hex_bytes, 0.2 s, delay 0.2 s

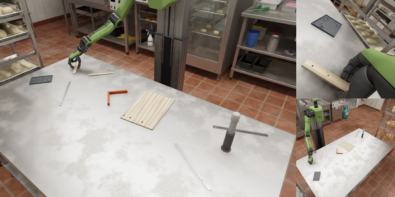R -569 828 1551, -3 100 -4, -99 -3 -12, 26, tips 15 26 124, 24 68 125, 7 68 125, -10 40 66. Base. Camera 845, 0 59 81, 100 0 0

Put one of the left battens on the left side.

800800800800800800D968017FF8018007DF8007FA7F7801800800800800800800
